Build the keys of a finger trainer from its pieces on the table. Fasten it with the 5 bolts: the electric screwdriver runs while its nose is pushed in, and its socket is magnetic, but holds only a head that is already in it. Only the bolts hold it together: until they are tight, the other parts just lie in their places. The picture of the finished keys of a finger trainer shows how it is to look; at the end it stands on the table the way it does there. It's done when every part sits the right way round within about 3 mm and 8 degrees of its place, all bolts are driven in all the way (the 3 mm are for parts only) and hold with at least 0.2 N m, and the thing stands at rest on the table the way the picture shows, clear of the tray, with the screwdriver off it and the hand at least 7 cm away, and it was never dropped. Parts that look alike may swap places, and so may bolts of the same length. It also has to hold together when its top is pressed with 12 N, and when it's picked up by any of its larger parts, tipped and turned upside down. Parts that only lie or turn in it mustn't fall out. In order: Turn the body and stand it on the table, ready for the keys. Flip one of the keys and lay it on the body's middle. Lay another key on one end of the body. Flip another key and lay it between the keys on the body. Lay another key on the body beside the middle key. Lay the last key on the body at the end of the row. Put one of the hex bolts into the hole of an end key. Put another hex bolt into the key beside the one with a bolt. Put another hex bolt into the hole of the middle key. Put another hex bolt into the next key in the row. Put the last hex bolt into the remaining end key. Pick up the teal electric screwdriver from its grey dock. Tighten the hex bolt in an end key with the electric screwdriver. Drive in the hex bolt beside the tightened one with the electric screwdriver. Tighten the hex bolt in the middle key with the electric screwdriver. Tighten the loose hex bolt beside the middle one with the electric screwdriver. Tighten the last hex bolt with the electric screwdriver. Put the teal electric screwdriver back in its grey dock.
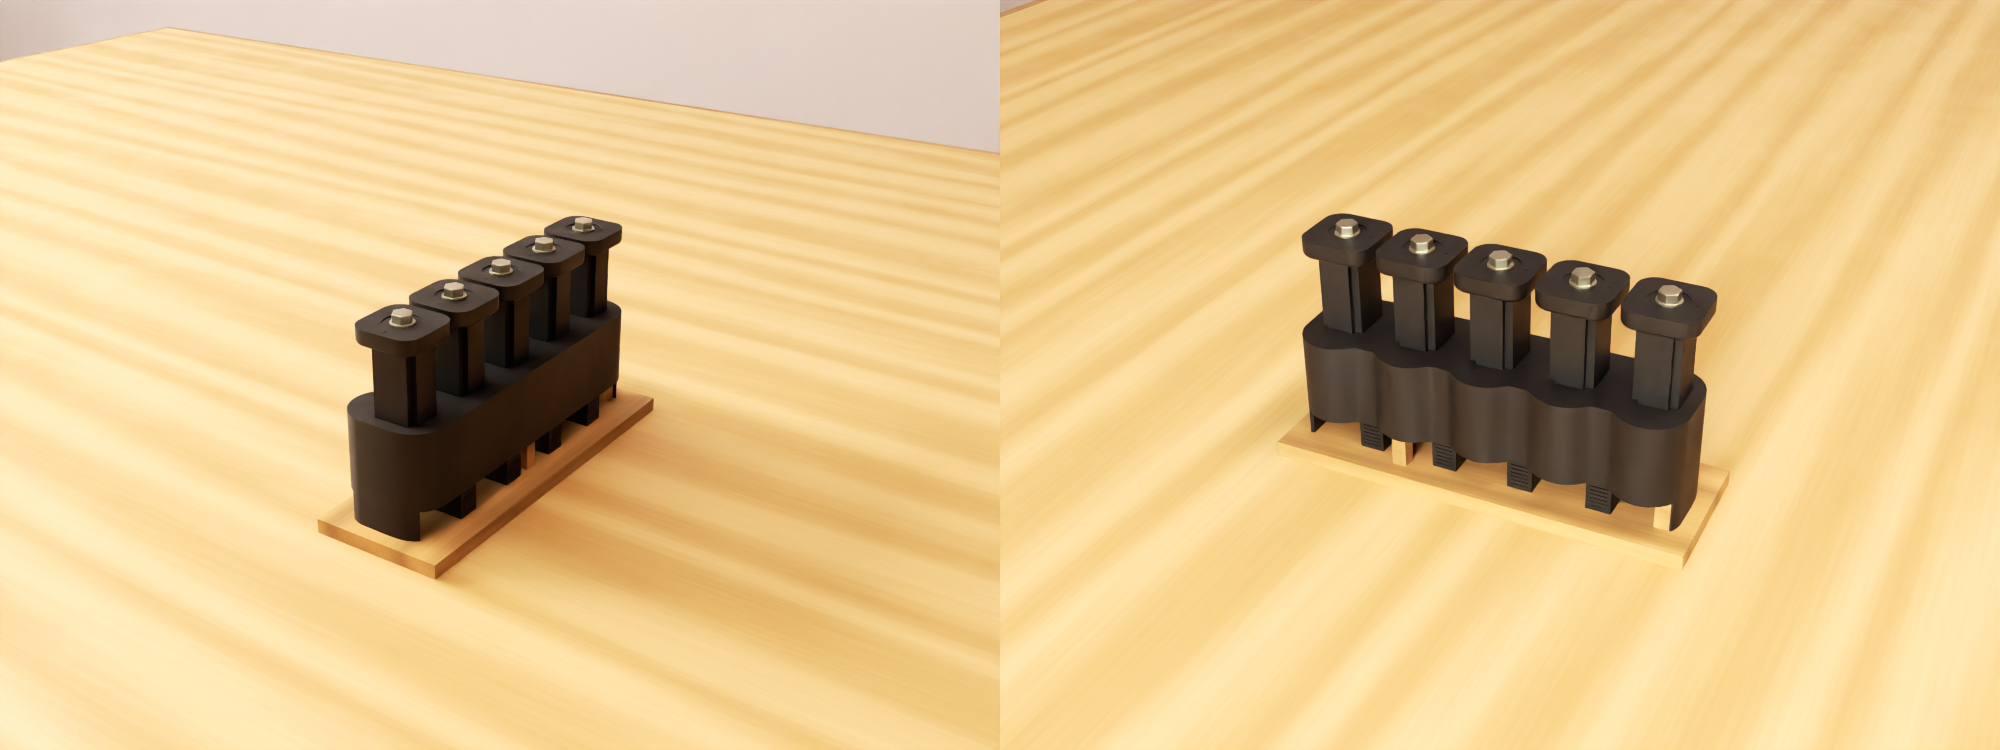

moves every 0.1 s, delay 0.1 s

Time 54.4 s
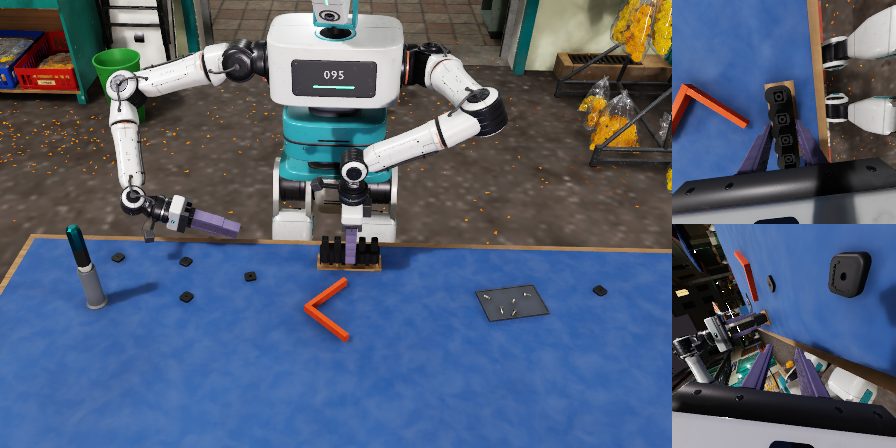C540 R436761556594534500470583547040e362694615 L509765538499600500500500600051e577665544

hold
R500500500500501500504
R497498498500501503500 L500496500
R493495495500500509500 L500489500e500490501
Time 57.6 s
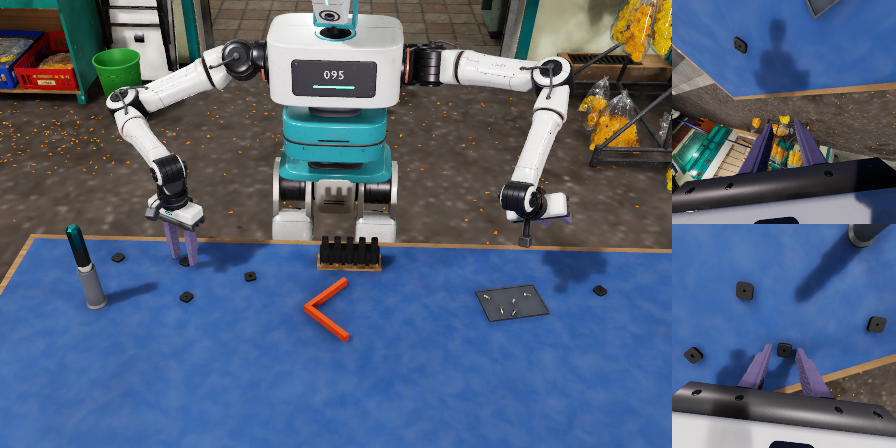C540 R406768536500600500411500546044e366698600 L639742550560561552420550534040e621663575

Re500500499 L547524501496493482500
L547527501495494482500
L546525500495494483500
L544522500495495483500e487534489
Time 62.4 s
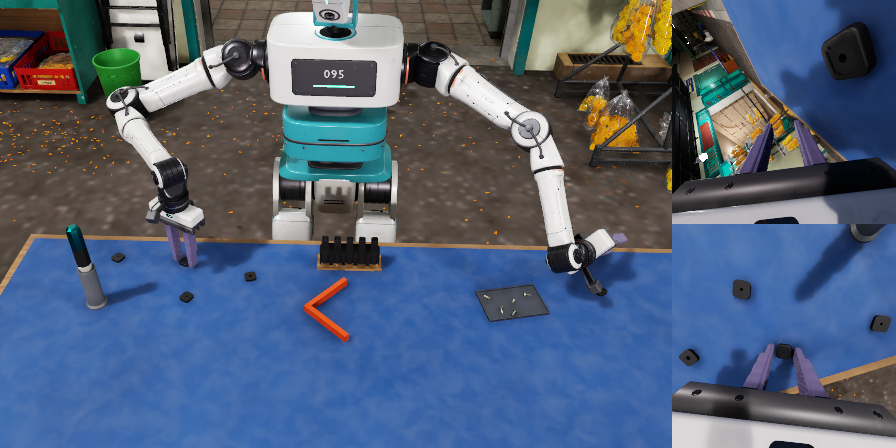C540 R406770536500600500412500547036e366698600 L677761553572534560450586511040e613690567

R500504500
R500500500
hold
hold
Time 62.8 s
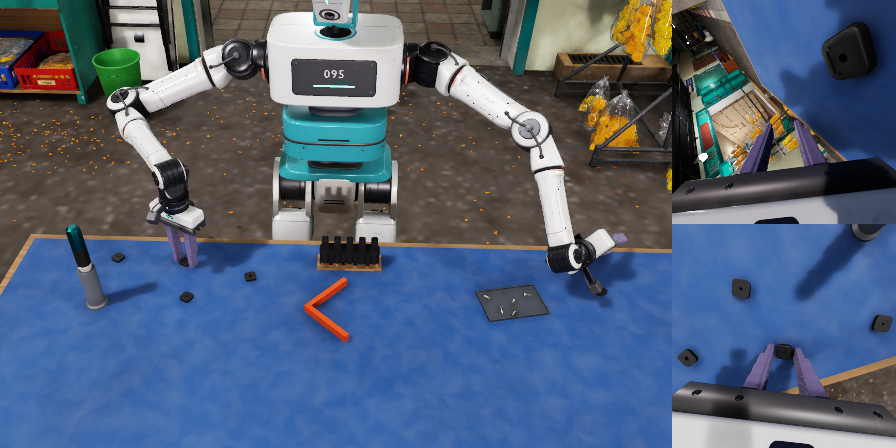C540 R406771536500600500412500547036e366698600 L677761553572534560450586511040e613690567

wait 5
R499499499
R499498499500501500492
hold
hold
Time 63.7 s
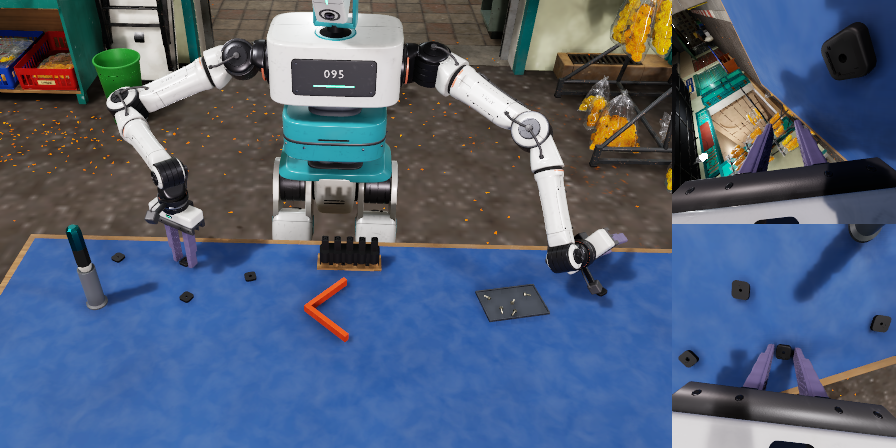C540 R405770536500600500412500548036e366698600 L677761553572534560450586511040e613690567

hold
hold
hold
R501500500500500500472
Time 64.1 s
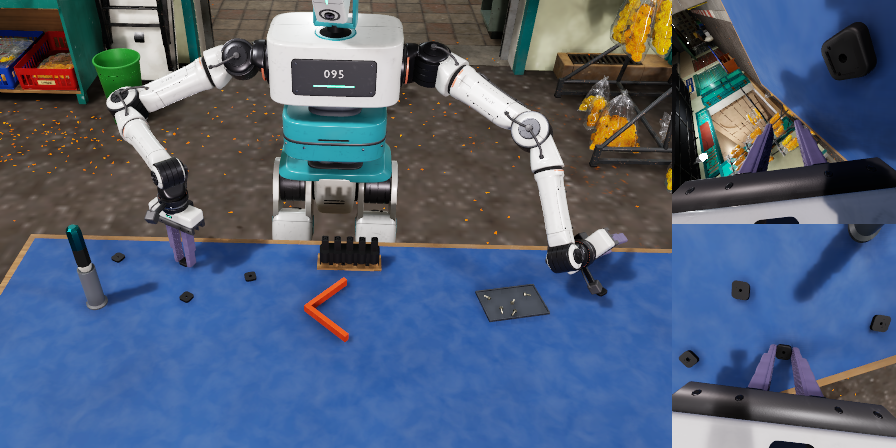C540 R406770536500600500412500548028e366698600 L677761553572534560450586511040e613690567

hold
R500500500
hold
R500499500
R500495500
R500490500
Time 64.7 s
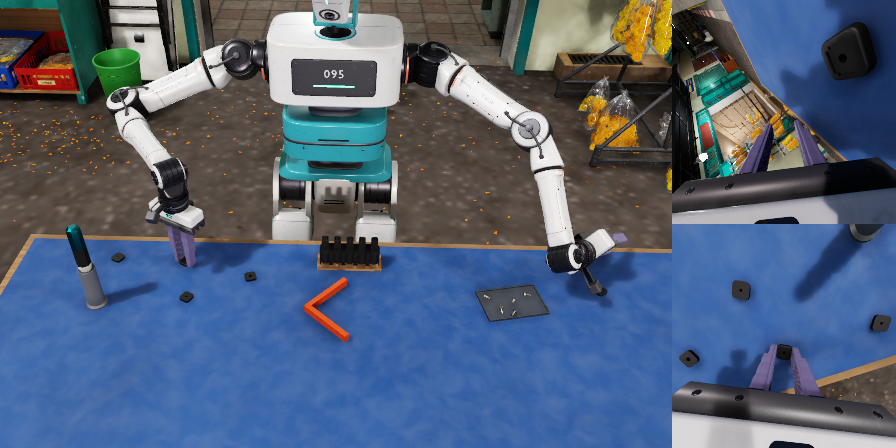C540 R406770536500600500412500548026e366698600 L677761553572534560450586511040e613690567

R500488500
R500489500
R500494500
R500498500
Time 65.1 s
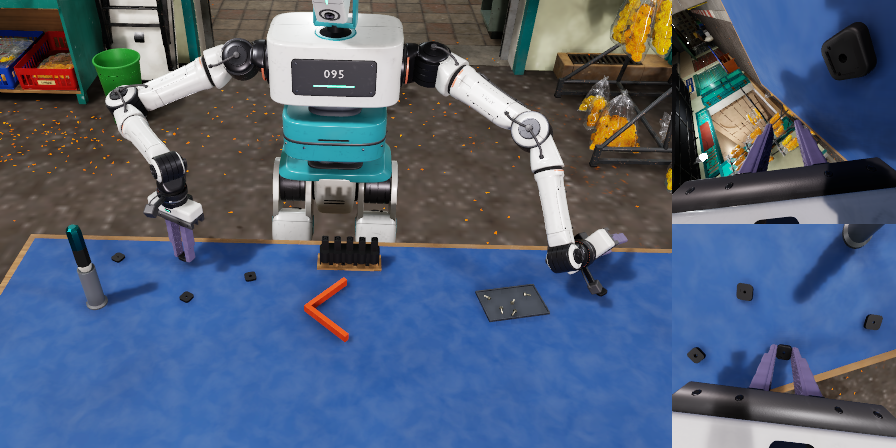C540 R406766536500600499412500548026e365696600 L677761553572534560450586511040e613690567

hold
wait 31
L500500500500500500468
R504497499500501498500 L495501499499500503500
R509492497500502496500 L486502498498499506500
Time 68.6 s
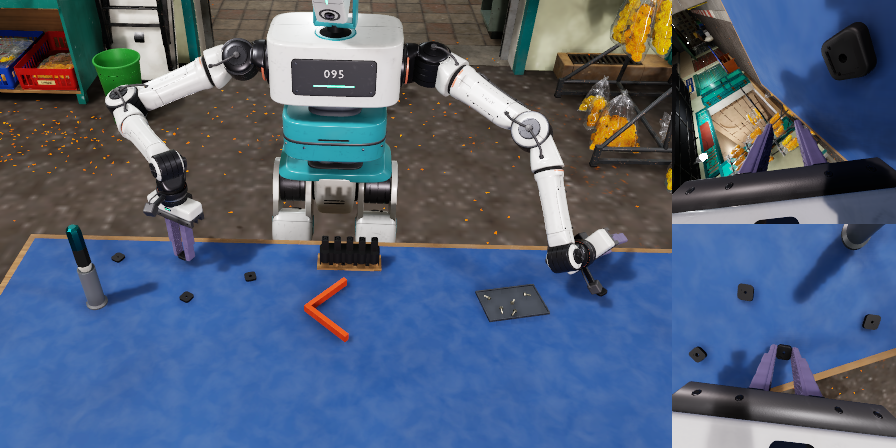C540 R406765536501600500412501548026e365696600 L677761553572535560449585511040e613690567

R519483494500505492500 L472503497496497512500
R531475491501508487500 L458504495495496520500
R539470490502510483500 L448505494493496524500
R543467489502511481500 L444506493492496525500
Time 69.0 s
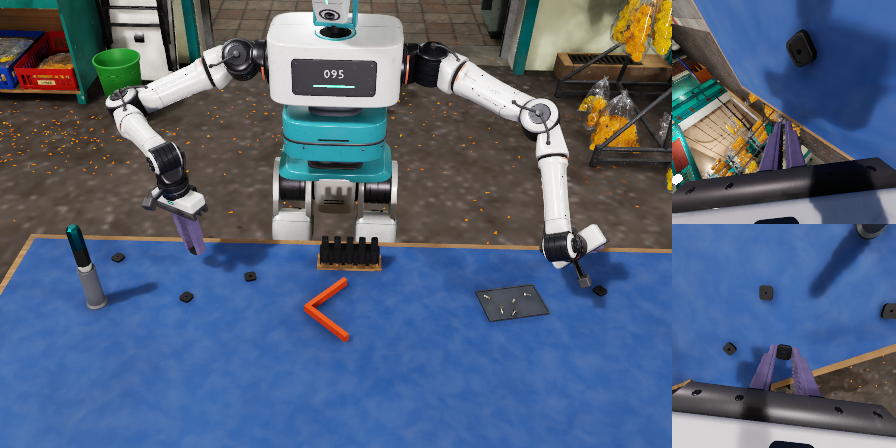C540 R416756533516599500418513556026e366697597 L663763550559554559431572503005e617684570

R544466490502511481500 L441503492492495526500
R543466490503511481500 L437500490492495526500
R541467489504510482500 L437498488492496524500
R540468488504509482500 L439496486493496522500
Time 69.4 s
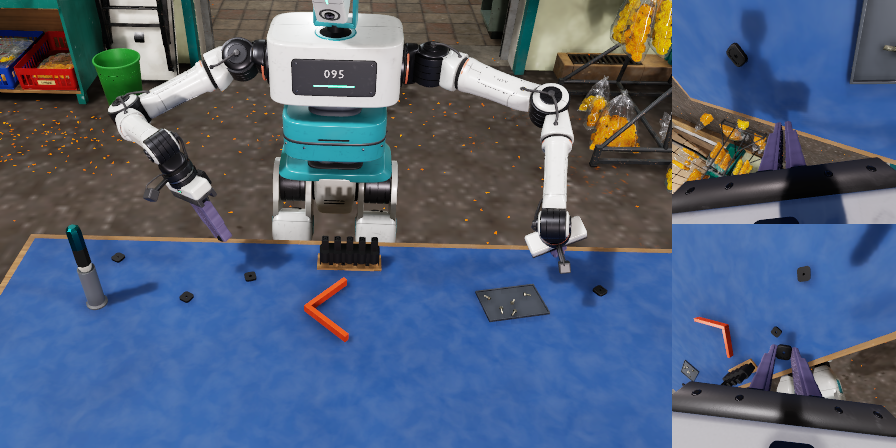C540 R436741529543590500436531570026e369699592 L636764546531579552409541491005e622678577

R540468489505509482500 L441496486493496521500e502495502
R541468490505509482500 L442496485493496521500
R542467489506509481500 L442494484493496521500
R544466488507509481500 L443491485493497520500
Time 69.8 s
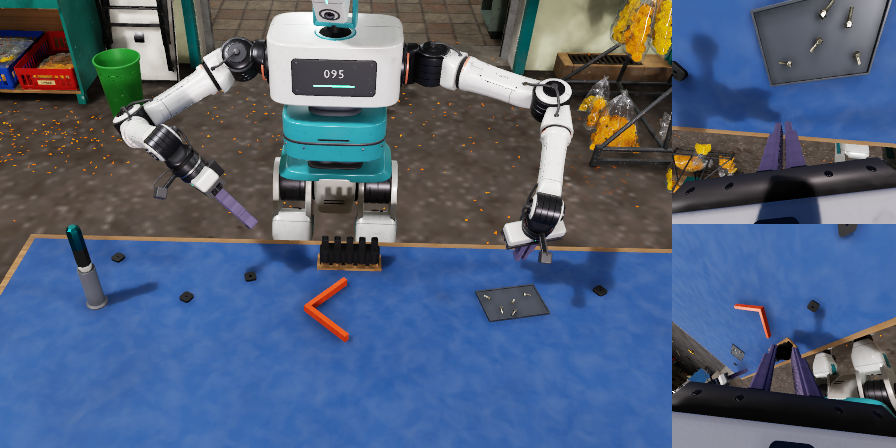C540 R454727525565576499456539581026e373702586 L611762539502590543402510483005e624676578

R544466489508508481500 L446485485493497519500
R542467491508507481500 L448478485493497519500
R540468490508506481500 L449474485493497519500
R541469489508505482500 L450472485494497519500
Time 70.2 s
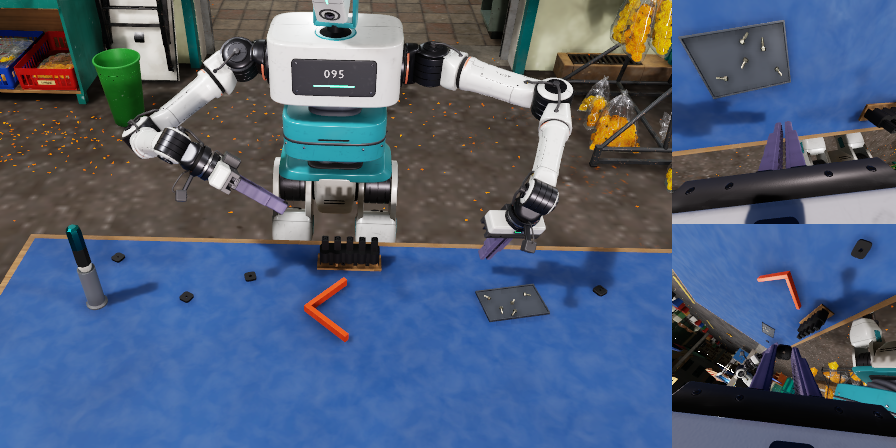C540 R473712520584554499477537590026e380707579 L587754531474591532404480480005e624676580

R542469489508505482500 L450471485493497519500e501496501
R541469490509505482500 L450469485492497520500
R539469490509504482500 L452466487493497519500
R539469489509503482500 L456465490494498519500
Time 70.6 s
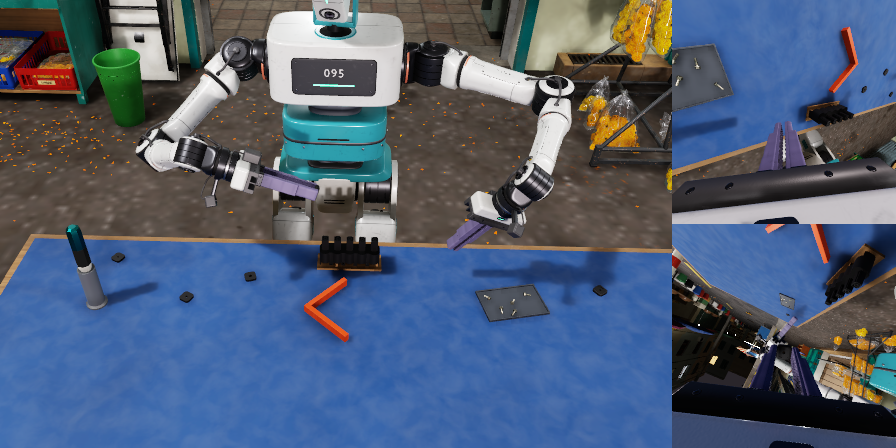C540 R491698516595530499492528596026e389712573 L565741524448583520415452480005e625675580

R541468488510502481500e532516485 L460462492494498519500
R543466487511502481500 L464458493494498518500
R542467488511502481500 L464455493494498518500
R540469489510501482500 L463454493494498518500
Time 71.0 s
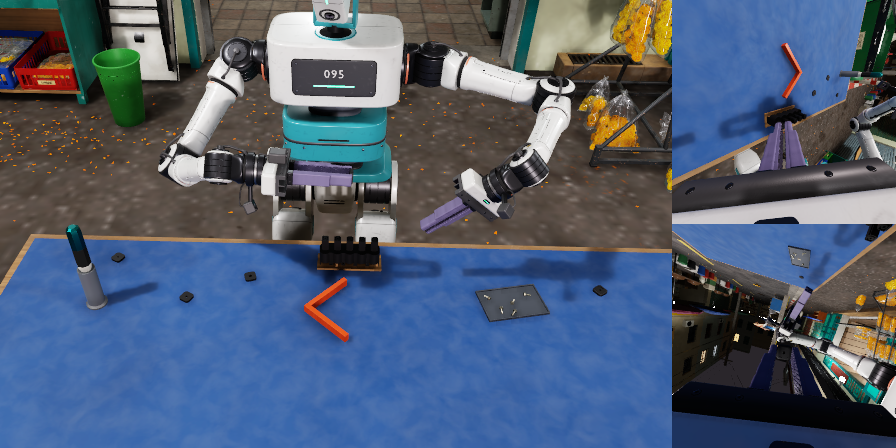C540 R510683511600502499500512599026e403718566 L547723520427568511431429484005e625675582

R532475492508500486500 L464454497494499519500e502498503
R522482495505500490500 L467455502494499520500
R511490497503500494500 L471457506494499521500
R504496499 L473459510494500522500
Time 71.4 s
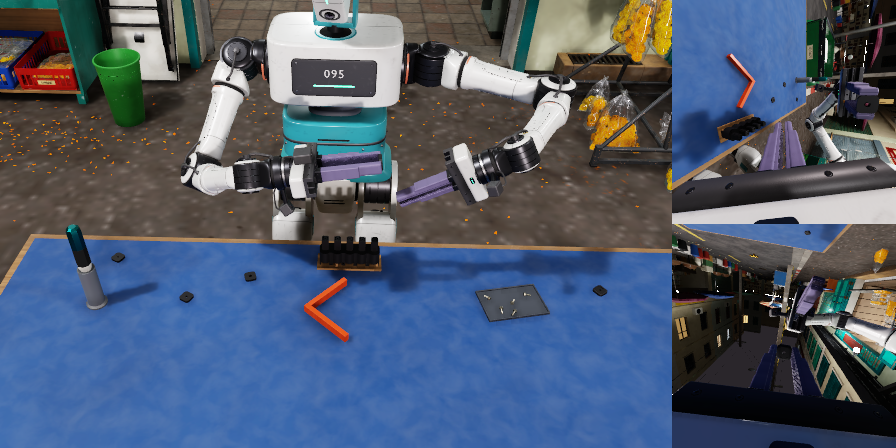C540 R523673508599483499501501600026e417721562 L532703519411545504455411491005e626675583

L471464510494500520500
L467472509495500516500
L462485506497500511500
L459498503
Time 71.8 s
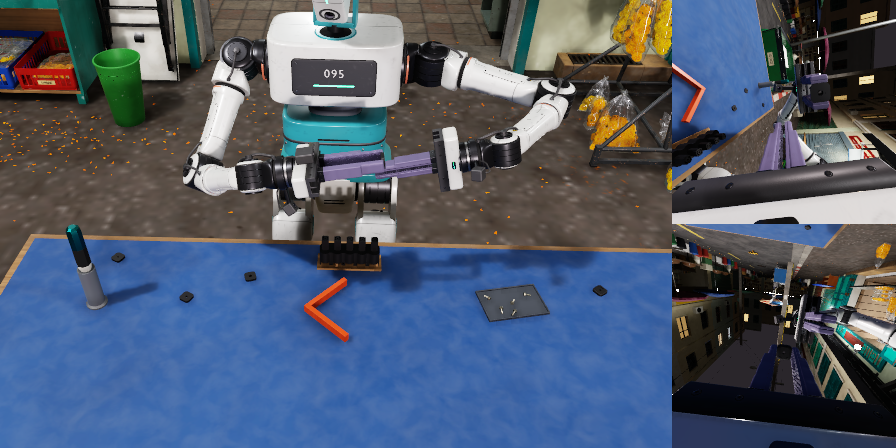C540 R523673508598482499501500600026e418721562 L518689523402520501480402500005e627678585

L459506502
L460509503e486502479
Re502502501 L467507502
L477505501
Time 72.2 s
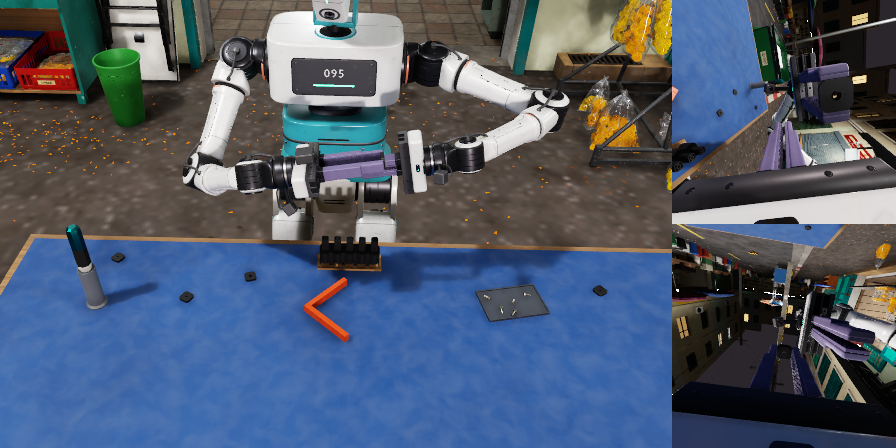C540 R523673508598482499501500600026e418721562 L500691524402518501482402500005e621680576

L488503500
L496501500
hold
hold
hold
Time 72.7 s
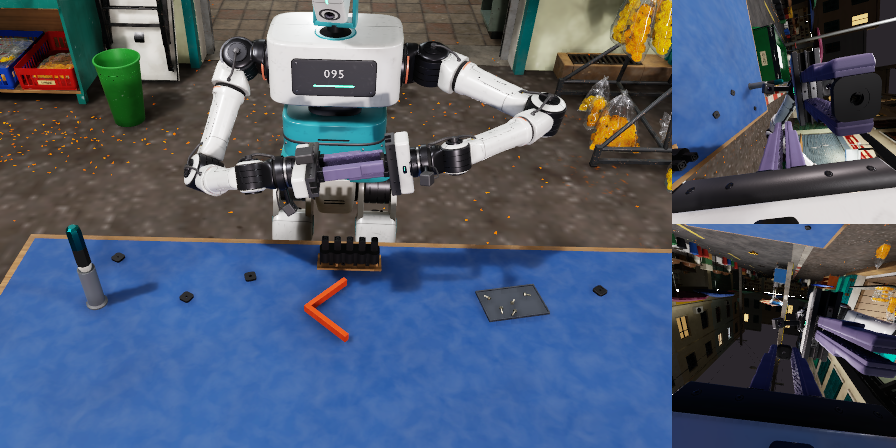C540 R523673508598482499501500600026e419722562 L495692524402518501482402500005e619681572

hold
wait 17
R495504500
R490510501 L500500500500500500540
R481519503 L500500500500500500540
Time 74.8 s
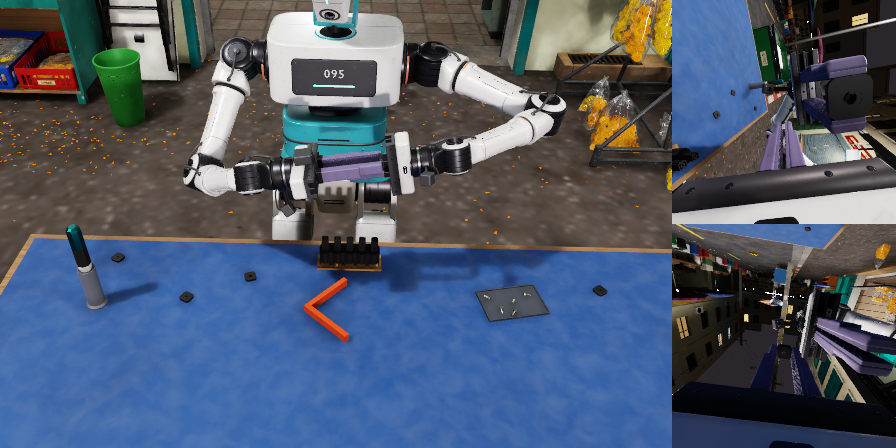C540 R522674508598483499501500600026e418722563 L495692524402518501482402500005e619681572

R472527504 L500500500500500500540
R469529506 L500500500500500500540
R472527508 L499500500500500500540
R476519513 L500500500500500500525
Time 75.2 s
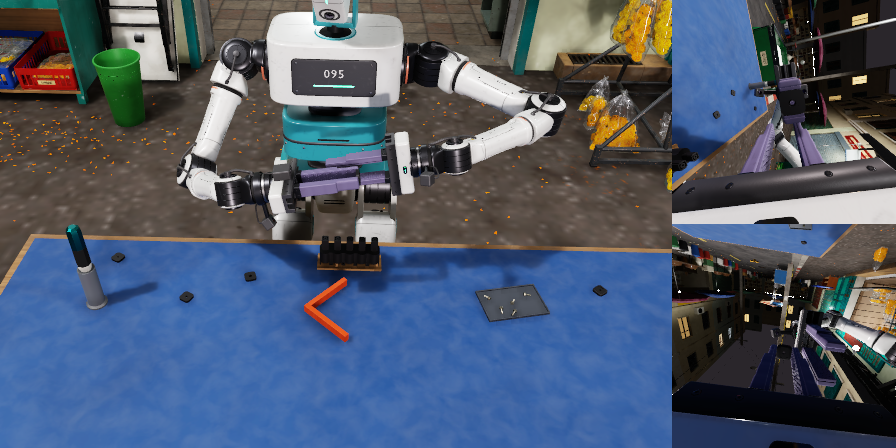C540 R510686510598482498502500600026e412727570 L495692524402518501482402500045e619681572

R478511520
R479506525e483509525
R480504526
R485502520
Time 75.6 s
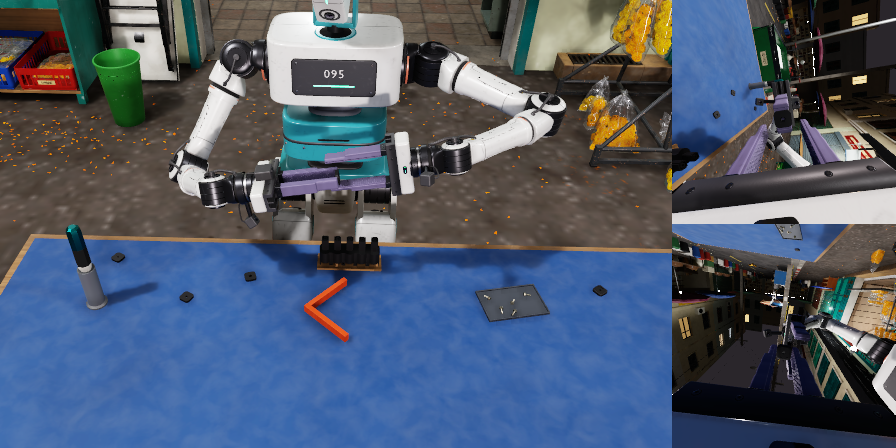C540 R499691519598483498502500600026e404732581 L495692524402518501482402500060e619681572

R491501513
R496501506
hold
R500500500
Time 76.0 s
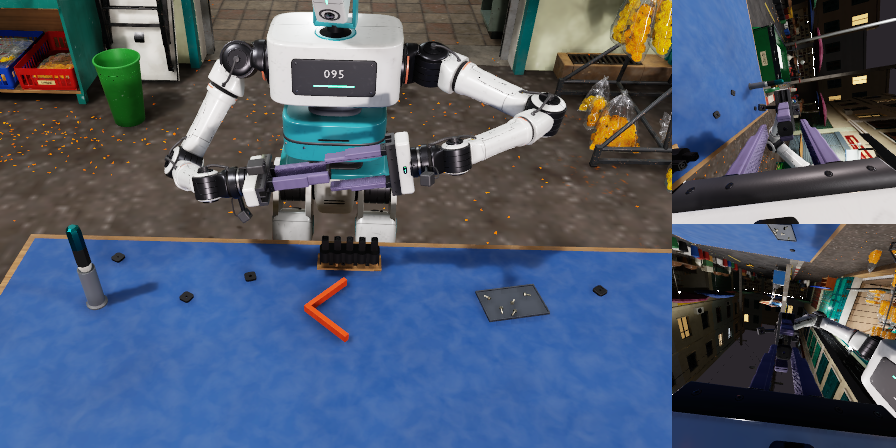C540 R496691524598482499501500600026e399733587 L495692524402518501482402500060e619681572

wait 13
L500500500500500500476
L499499501
L498498501500500500460
L499498501500500500460
L500500500500500500469
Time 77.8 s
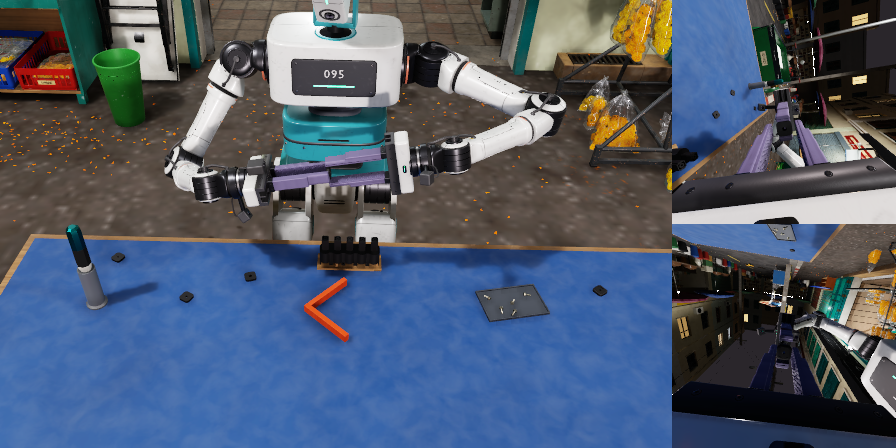C540 R496691524598482499501500600026e399733587 L495692524402518501482402500030e619681572

L500500500
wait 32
R500500500500500500514
hold
hold
hold
hold
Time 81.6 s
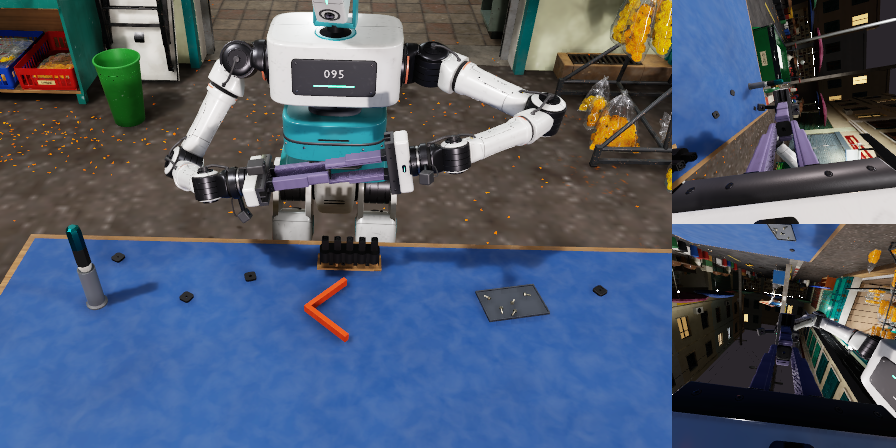C540 R496691524598482499501500600026e399733587 L495691524402518501482402500027e619681572

hold
R499500500
R493501500 L504500500
R487503500 L508499500
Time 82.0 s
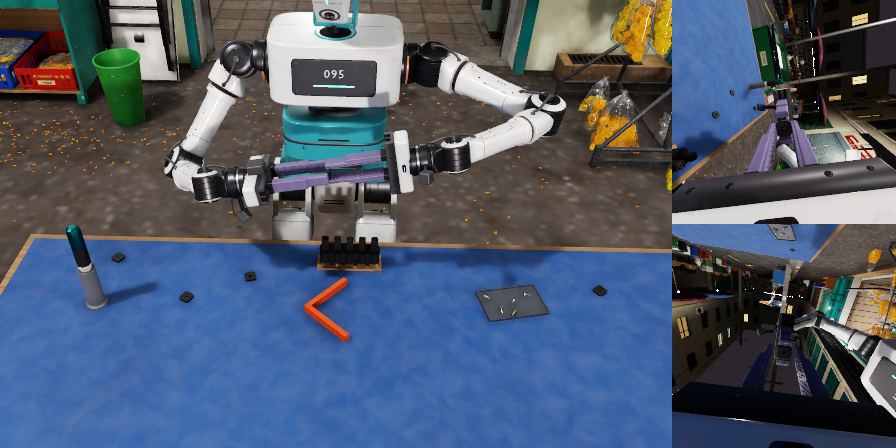C540 R495691524598482499501500600040e399733587 L495691524402518501482402500027e619681572

R480510500502499501500 L513502501496501497500
R475520501506497503500 L516508503492502493500
R481534502513493507500 L514520506484505486500
R492546502519489511500e495492492 L510531509475509478500e500480498
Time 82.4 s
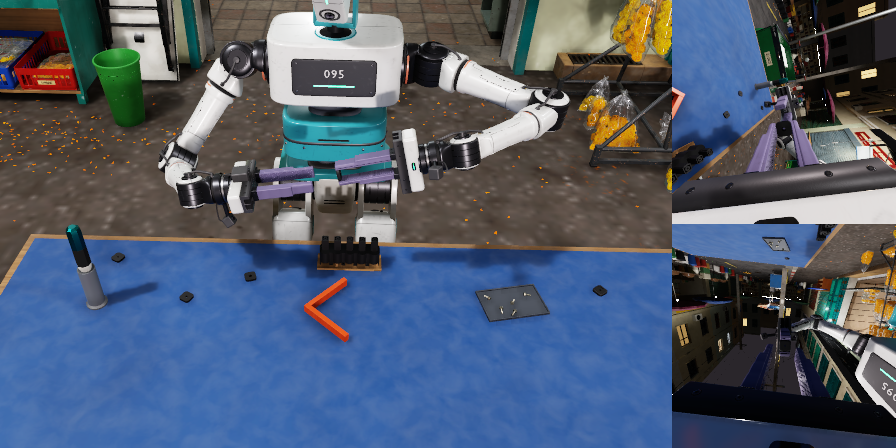C540 R486698524599486501498493600040e395731590 L501694525403526501475404510027e621680575

R498552501522488513500 L508537509472512475500
R500553501523489514500 L507539509473515474500
R501552501523490515500 L508539509475518474500
R501552500523491517500 L509538509476520474500
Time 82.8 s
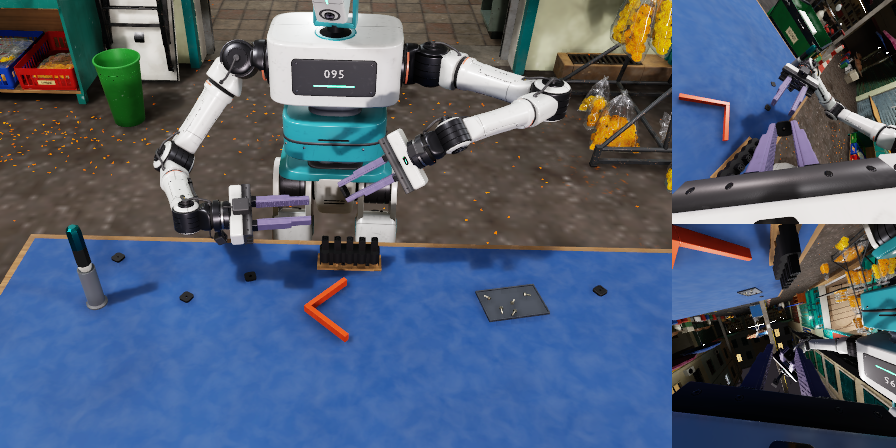C540 R485721524599503517486459590040e394728585 L504710529421561501449432553027e620672573

R502555500523492519500 L508538510479522474500e479481479
R502558500523494520500 L507539511481524474500
R501557499522495520500 L507540511483527473500
R501553499520496520500 L508540511486529472500
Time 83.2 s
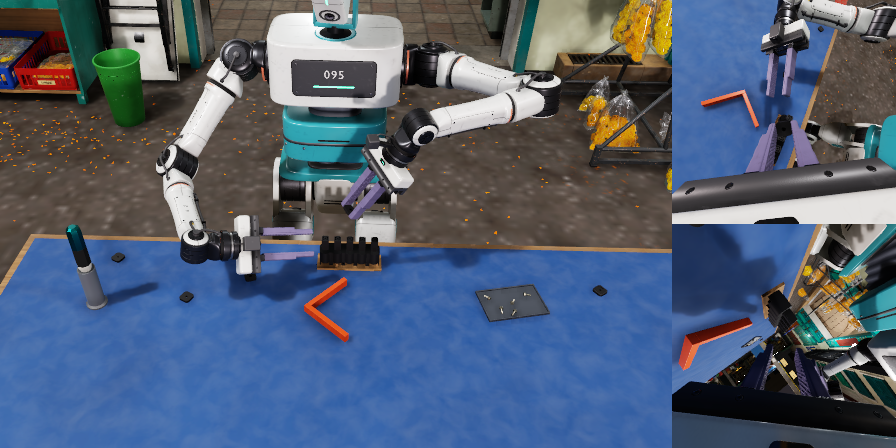C540 R486745524592522532494427568040e399724575 L507728534452588501455474586027e611665563

R500540500515497517500 L508538510489529473500
R499526500509499512500 L508535509492527475500e452490474
R499513500504500506500e508499496 L507526507495521481500
L505517504498514487500
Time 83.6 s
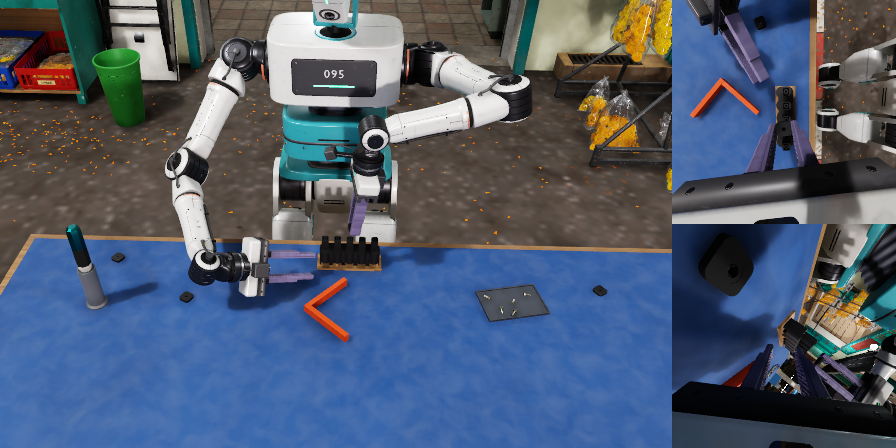C540 R486761524585534541508415552040e407721567 L511744538491600500491499600027e592660550

L503508502500507494500
L500502501500502498500
R500500500500500500500 L500500501
hold
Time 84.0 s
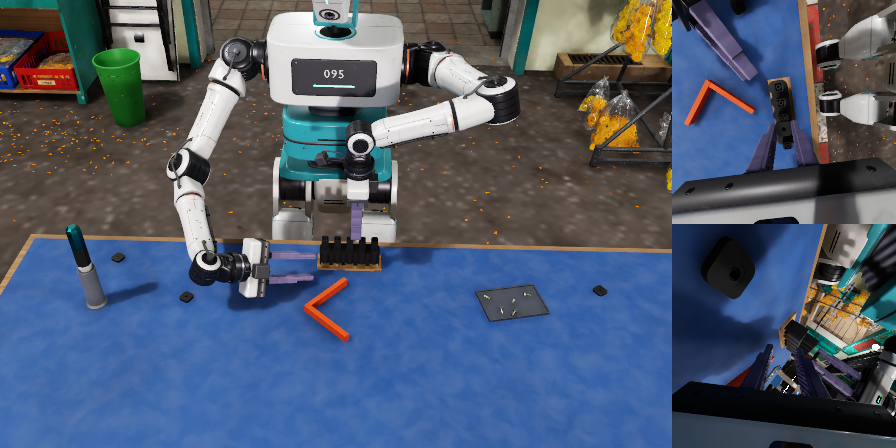C540 R486761524584534541509415552040e408722567 L512747539500600499500501600027e584660547

hold
hold
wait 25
L499502500499500499500
L497503500498500498500
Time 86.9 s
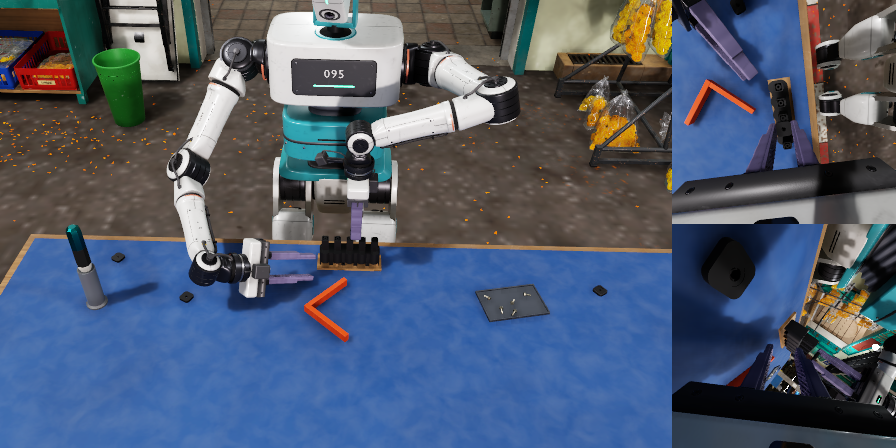C540 R486761524584534541509415552040e408722567 L512747539499600500500500600027e584660547

L496504500497500498500
L496504500497500498500
L497503500498500498500
L497502500498500498500
